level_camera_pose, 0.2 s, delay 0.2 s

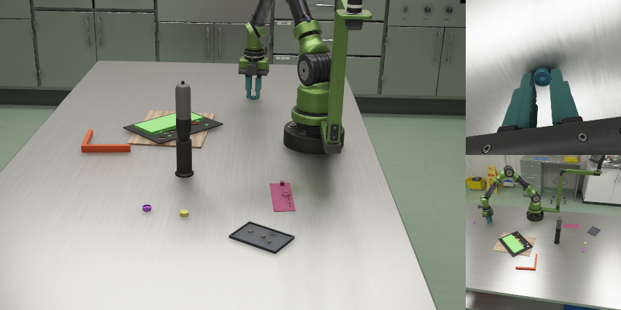R 76 693 2220, 0 100 0, 98 0 -20, 20. Camera 712, 0 38 92, 100 -1 0
R519673805500600500598500480020

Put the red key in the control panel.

R516665800499600499599500489017
